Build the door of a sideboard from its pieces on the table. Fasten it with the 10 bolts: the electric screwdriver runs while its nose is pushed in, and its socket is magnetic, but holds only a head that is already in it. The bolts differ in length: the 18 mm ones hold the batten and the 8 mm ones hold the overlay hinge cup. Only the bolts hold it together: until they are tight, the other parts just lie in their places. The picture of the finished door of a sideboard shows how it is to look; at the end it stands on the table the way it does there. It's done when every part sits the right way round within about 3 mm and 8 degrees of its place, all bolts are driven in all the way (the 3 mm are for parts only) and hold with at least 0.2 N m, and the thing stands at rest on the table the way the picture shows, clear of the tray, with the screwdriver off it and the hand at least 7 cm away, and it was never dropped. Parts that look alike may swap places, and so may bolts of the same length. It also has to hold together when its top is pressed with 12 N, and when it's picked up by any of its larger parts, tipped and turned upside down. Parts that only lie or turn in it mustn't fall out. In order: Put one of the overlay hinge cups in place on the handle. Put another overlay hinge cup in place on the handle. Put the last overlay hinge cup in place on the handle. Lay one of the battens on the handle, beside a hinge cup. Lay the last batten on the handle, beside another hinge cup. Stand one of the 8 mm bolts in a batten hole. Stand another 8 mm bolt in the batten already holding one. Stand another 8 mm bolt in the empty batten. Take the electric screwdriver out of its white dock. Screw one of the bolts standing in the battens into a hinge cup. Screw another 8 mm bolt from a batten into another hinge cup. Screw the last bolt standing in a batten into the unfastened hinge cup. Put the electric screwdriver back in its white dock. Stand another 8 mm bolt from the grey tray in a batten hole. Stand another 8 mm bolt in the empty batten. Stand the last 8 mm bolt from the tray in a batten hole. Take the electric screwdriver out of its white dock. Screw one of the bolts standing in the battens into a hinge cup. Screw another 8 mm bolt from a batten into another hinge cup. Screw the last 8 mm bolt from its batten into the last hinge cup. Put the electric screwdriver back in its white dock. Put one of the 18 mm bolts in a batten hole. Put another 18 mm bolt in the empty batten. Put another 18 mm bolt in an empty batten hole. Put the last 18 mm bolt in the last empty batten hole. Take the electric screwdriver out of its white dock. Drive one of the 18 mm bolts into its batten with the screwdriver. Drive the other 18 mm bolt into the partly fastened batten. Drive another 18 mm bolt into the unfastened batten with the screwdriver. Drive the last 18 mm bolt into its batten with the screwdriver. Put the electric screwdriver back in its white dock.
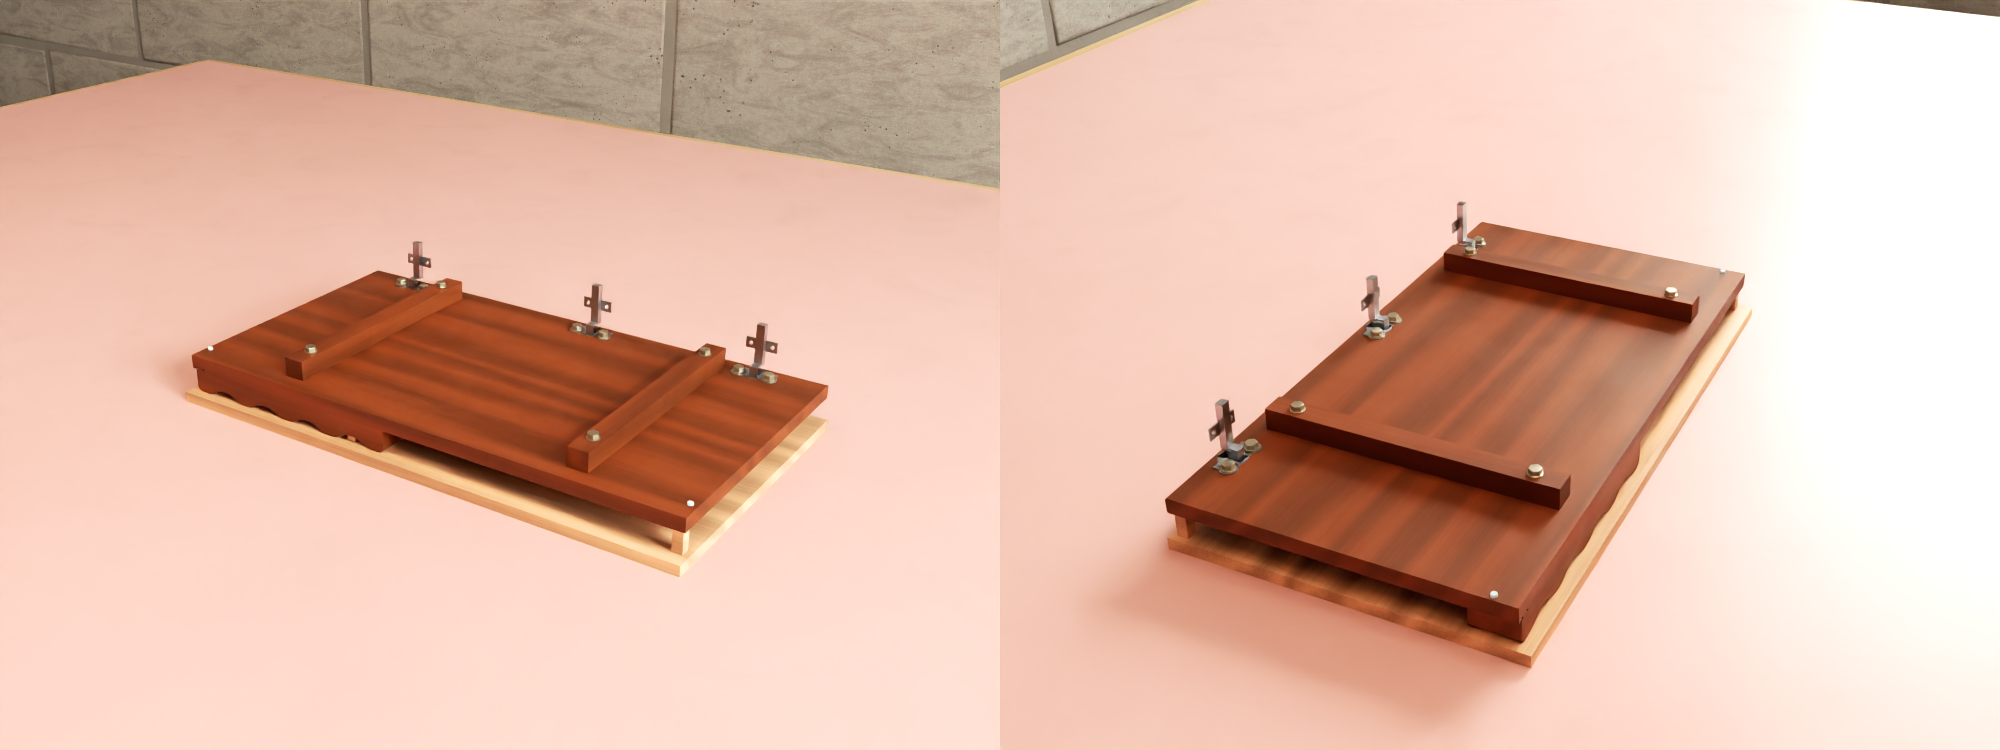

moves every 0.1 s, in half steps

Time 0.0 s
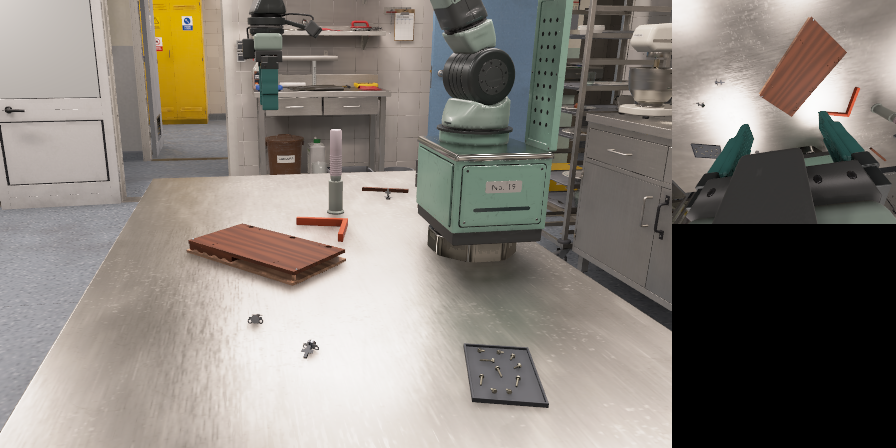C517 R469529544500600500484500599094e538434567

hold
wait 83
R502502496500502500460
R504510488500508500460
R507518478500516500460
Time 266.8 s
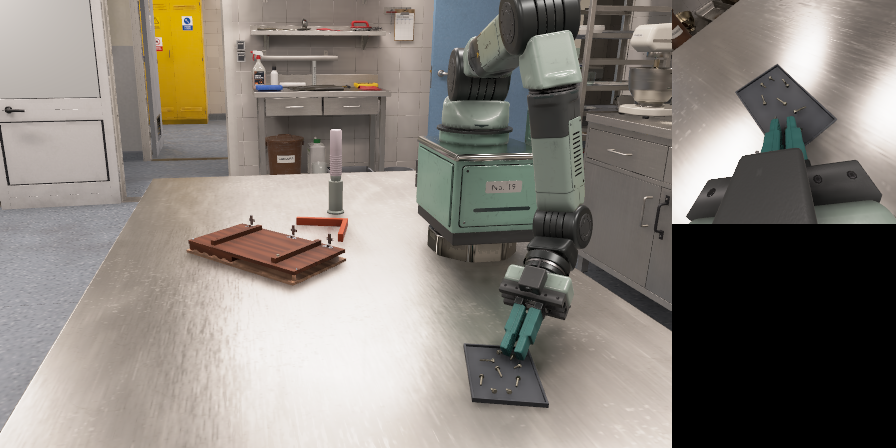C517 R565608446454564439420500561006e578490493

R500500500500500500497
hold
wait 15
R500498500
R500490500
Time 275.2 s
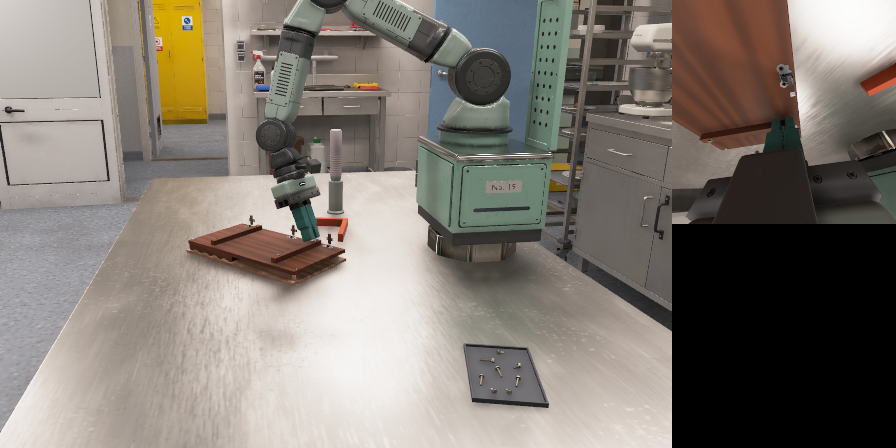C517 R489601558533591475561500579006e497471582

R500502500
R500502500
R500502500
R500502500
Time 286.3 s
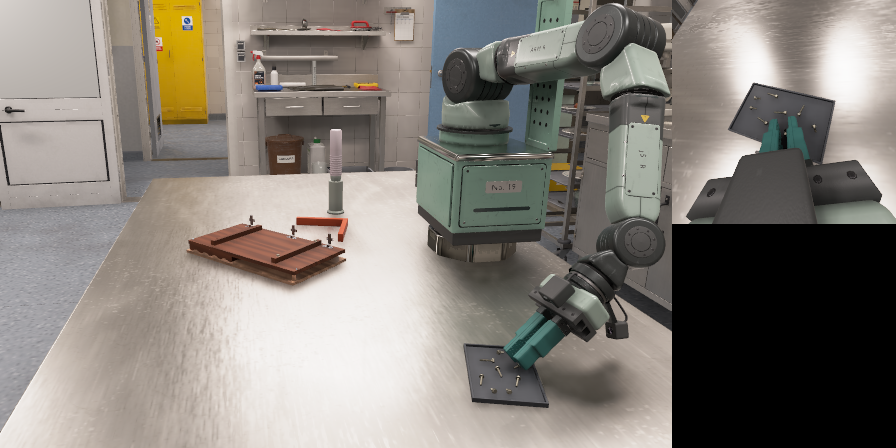C517 R564607441428564474467500594013e613500498

R500504500
R500504500
R500504500
R500504500
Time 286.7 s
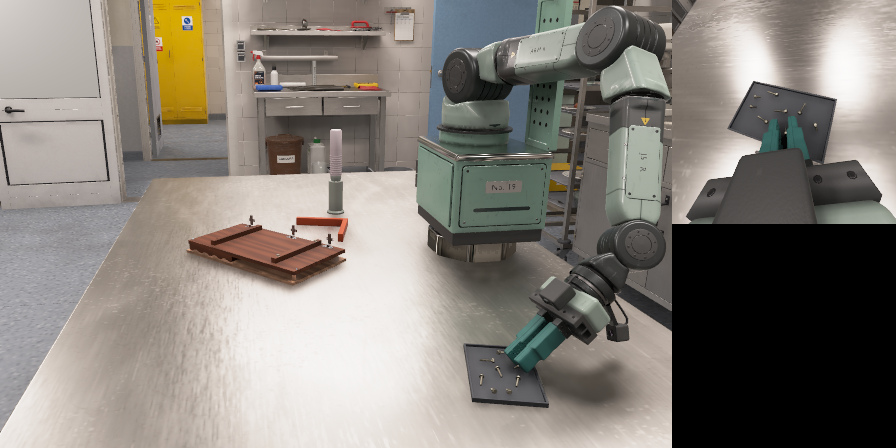C517 R565608441428564474467500594013e613500498

hold
R500500500
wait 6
R500500502500500500496
hold
R500500500500500500495
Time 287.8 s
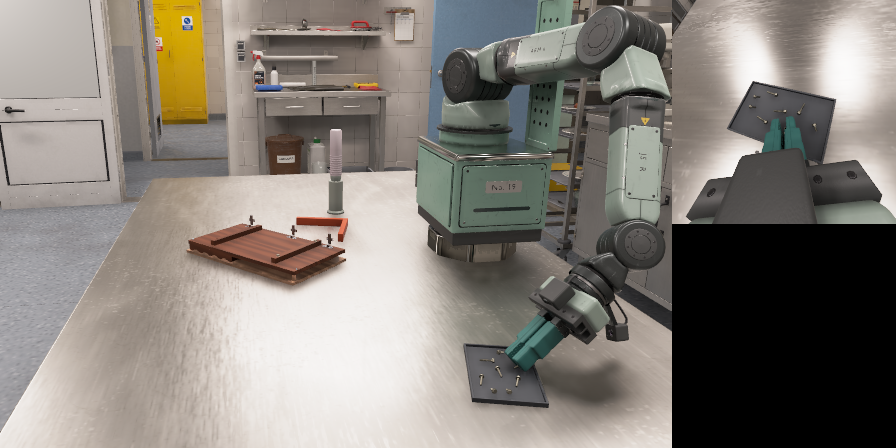C517 R564608441428564474467500594007e613500498

R500500500500500500497
hold
hold
R500500500500500500497
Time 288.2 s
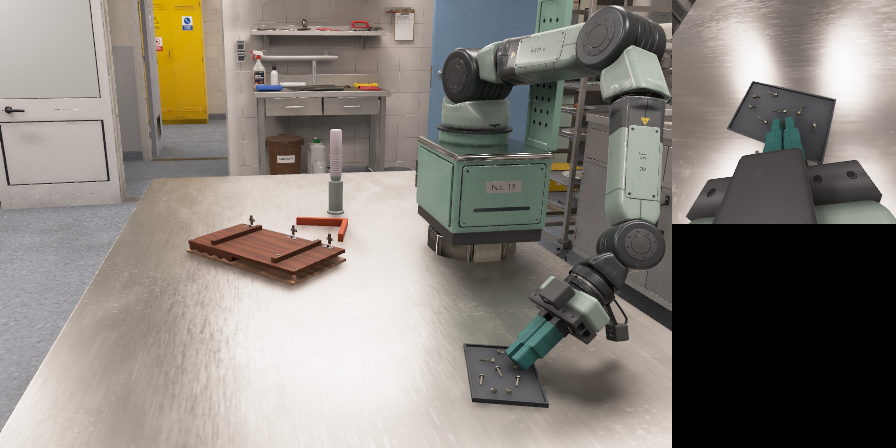C517 R564608441428564474467500594006e613500498

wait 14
R500498500
R500488500
R500478500
R500472500
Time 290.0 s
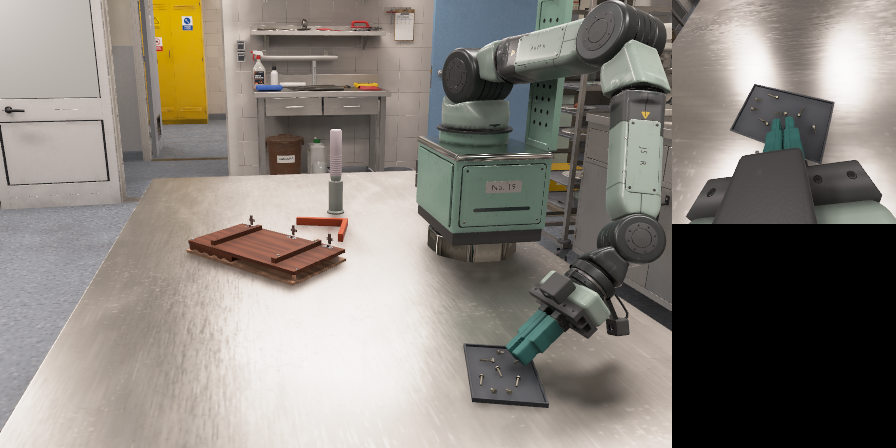C517 R564605441428565474467500594006e613498498

R498472502
R488468512502504498500
R473464525506510494500
R452468546510518488500
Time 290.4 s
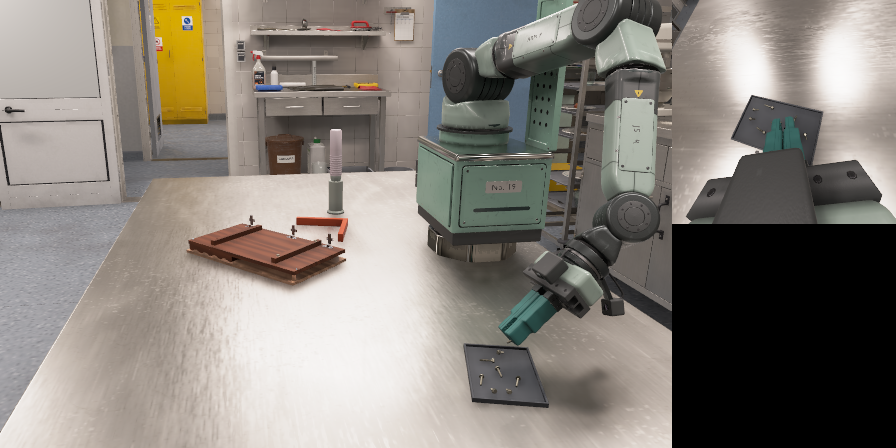C517 R561598444429567479471498596006e610491499

R436472564513522486500
R427480573515526483500
R421484579517528481500
R421488579517526481500
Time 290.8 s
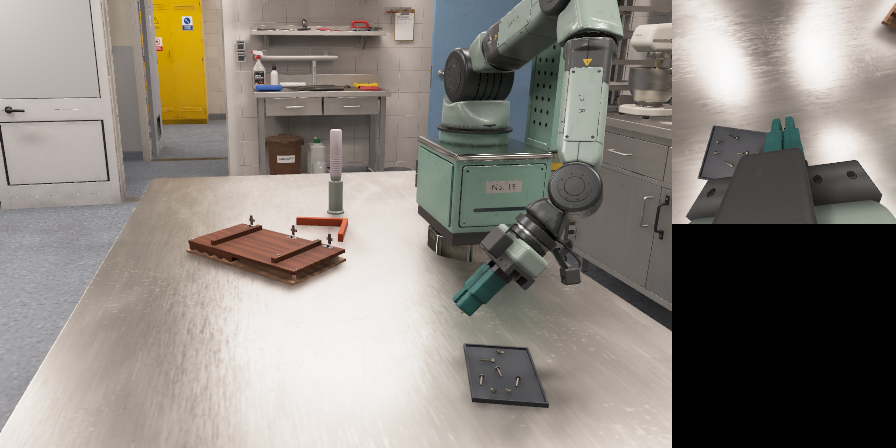C517 R546594460436577499488491599006e596479499

R421490581515526481500
R423492577513524480500
R423494577513524478500
R425494577511522478500
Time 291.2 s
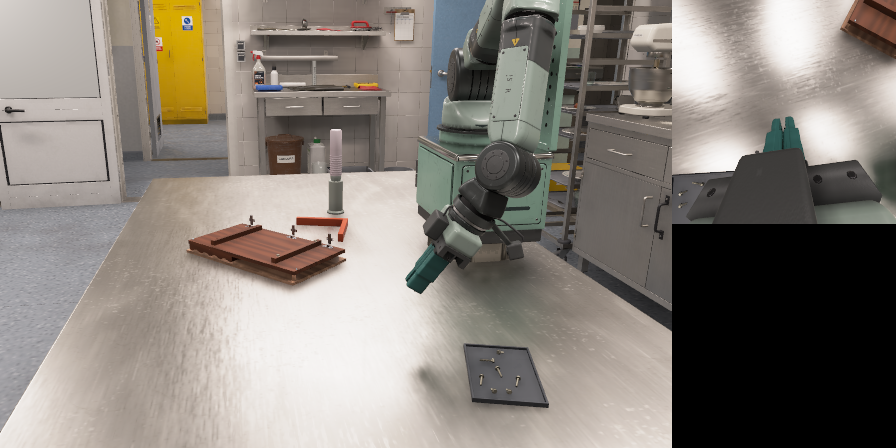C517 R530592476449584516502483598006e576471501

R423494577511522478500
R423496575509520478500e387476534
R421496575507520476500
R423496575503520476500
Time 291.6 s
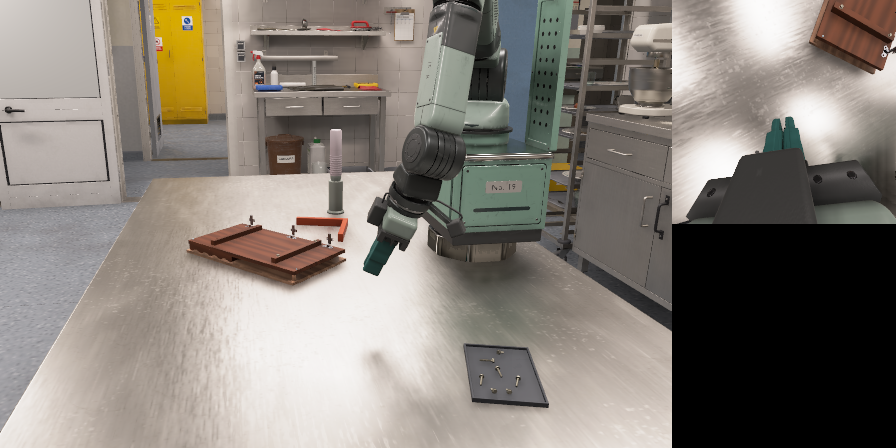C517 R514591491466590527513476596006e553467508

R425496575503520478500
R423498577501518478500
R423500573499516478500
R421500573497516478500
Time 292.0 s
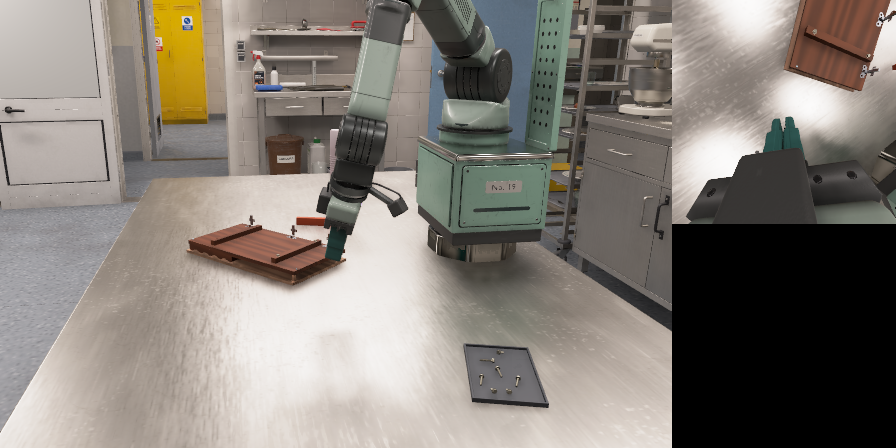C517 R498591507484594530521473594006e533465520

R425500571495518478500
R425500569493518480500
R423502573491518480500
R421504571489516480500
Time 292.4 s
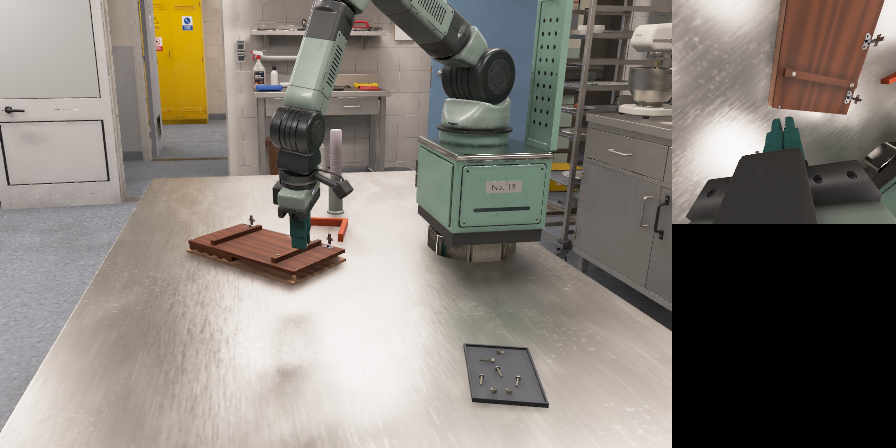C517 R483591521502597526529475592006e515466536

R423504571487516479500
R425502567487516481500e434528600
R421502569485518483500
R426504565483518483500
